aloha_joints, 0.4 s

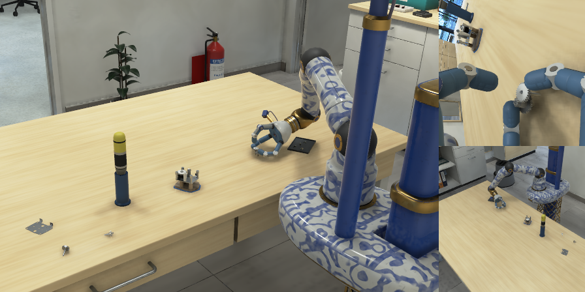R joints 23 63 -16 87 69 94 24, 521 -54 35, 14 92 -36, -5 -36 -93, 31, tips 0 -24 132, 20 11 133, -21 11 132. Torso joints 454. Base. Camera -785 1140 884, 71 -56 -43, -61 -79 3
[0.394, 1.101, -0.285, 1.514, 1.198, 1.636, 0.414, 0.22, 0.000, -0.024, 0.132, 0.020, 0.011, 0.133, -0.021, 0.011, 0.132, 0.454, 0.000, 0.000, 0.000]

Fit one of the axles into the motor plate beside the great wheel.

[0.401, 1.116, -0.279, 1.500, 1.199, 1.649, 0.420, 0.20, 0.000, -0.024, 0.132, 0.018, 0.011, 0.132, -0.019, 0.011, 0.132, 0.454, 0.000, 0.000, 0.000]
